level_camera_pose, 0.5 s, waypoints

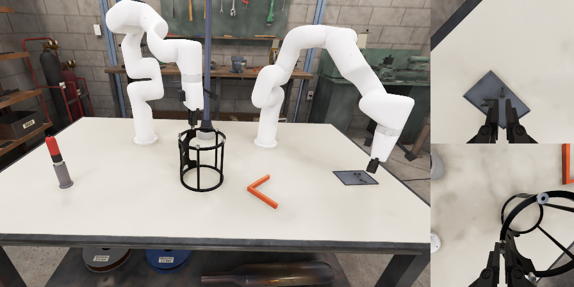R -80 326 826, 1 100 0, 47 0 -88, 7. L 645 473 740, 0 100 0, -61 0 -79, 10. Camera 559, 1 46 89, 100 -3 0
R480581457501600500547500412007 L661618435500600500439500421010

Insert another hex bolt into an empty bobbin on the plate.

R480581457501600500547500412000
